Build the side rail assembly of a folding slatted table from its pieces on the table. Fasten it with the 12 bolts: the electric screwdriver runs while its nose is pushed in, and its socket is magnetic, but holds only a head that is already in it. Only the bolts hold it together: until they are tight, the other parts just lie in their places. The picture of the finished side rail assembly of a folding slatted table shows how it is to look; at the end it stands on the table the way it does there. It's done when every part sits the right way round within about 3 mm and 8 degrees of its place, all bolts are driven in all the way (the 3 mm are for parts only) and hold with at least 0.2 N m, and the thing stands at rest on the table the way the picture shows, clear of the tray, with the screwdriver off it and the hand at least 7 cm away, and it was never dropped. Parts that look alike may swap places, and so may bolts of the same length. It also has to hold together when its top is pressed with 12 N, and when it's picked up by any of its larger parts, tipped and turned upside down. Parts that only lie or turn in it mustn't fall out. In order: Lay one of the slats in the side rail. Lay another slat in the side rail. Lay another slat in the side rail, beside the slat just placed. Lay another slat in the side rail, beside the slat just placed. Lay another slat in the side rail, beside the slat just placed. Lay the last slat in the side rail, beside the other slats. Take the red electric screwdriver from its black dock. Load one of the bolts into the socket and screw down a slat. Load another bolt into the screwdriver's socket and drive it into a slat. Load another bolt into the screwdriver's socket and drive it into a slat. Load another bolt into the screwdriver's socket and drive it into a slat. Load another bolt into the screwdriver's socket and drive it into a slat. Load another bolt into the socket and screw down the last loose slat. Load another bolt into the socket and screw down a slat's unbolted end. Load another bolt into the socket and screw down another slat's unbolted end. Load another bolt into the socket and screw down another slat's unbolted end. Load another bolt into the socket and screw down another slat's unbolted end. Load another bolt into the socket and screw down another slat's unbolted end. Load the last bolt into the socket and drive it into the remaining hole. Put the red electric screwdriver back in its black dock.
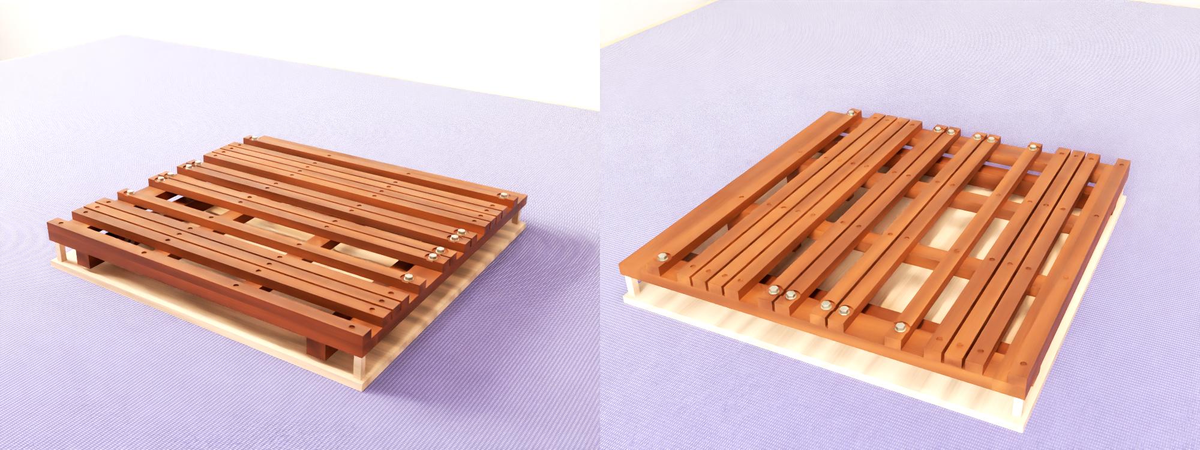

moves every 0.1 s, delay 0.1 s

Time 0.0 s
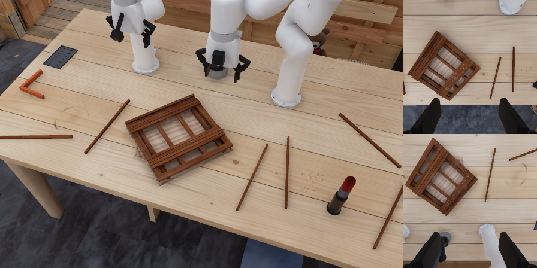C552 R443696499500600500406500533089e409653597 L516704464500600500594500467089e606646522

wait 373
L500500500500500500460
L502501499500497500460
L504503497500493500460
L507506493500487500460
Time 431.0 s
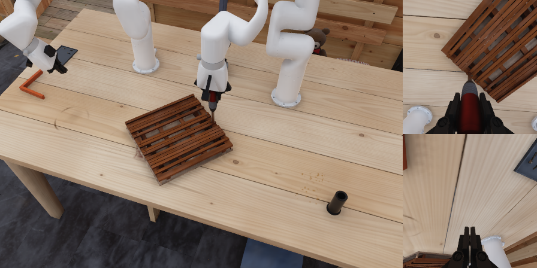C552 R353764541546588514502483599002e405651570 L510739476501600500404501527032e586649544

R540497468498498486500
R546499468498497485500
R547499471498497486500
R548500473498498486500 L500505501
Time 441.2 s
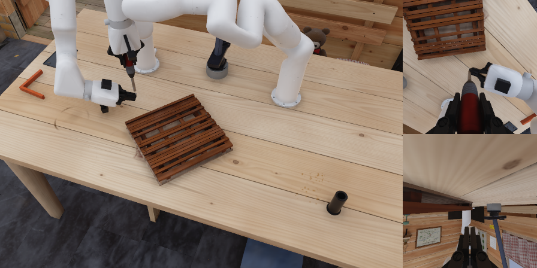C552 R430765504591538515484500599002e396658557 L434721504500600497407499463032e539670498

L500503500
L499502500
L499503500
L500503500
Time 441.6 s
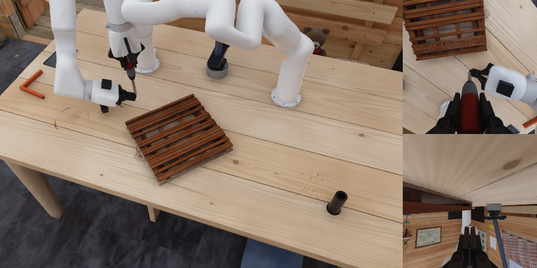C552 R430765504591538515484500599002e396658557 L434724504500600497407499463032e539671497

L500501500
L500501500
hold
hold
hold
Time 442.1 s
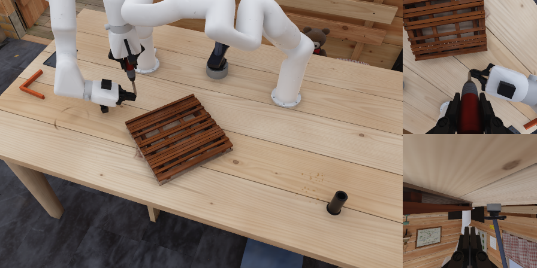C552 R430765504591538515484500599002e396658557 L434725504501600497407500463032e539671497

R500499500
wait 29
R500500500500500500514
R500500500500500500506
hold
hold
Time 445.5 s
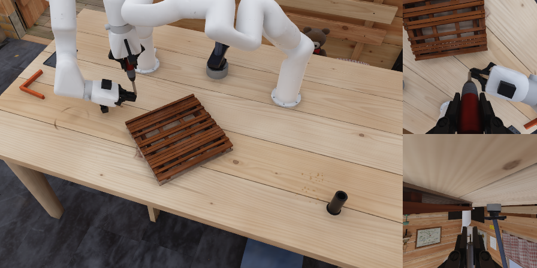C552 R430765504591538515484500599014e397658557 L434726504501600497407500463032e539671497

R497500500 L500495500
R493499499 L501488501
R486498500501500501500 L503483499
R478497502501500503500 L508484496
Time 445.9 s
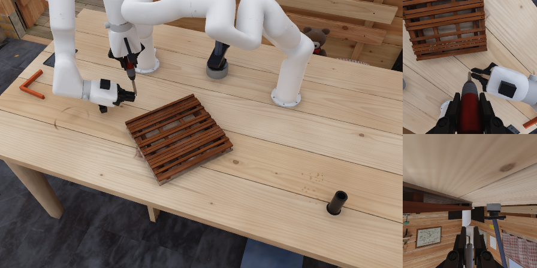C552 R428765503591538515484500599012e396658557 L434723504500600497407499463032e539671497

R468497506502501506497 L517488490
R456498511503502510500 L528488484
R448498515504502513500 L535489481
R446498517505502513500 L538493480
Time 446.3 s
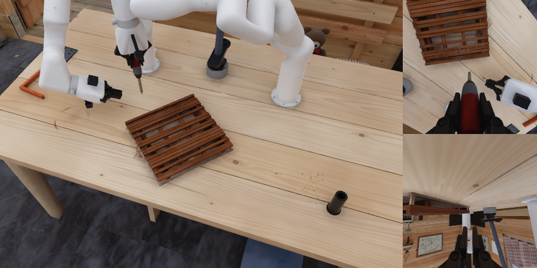C552 R413764507587548514487495599008e397657559 L443717499500600497407499463032e547664496

R447498518505502514500 L540495480501500500500e542476500
R449499518504503514500 L539494479
R448499518504503515500 L542495476
R449500520504503515500 L542497477
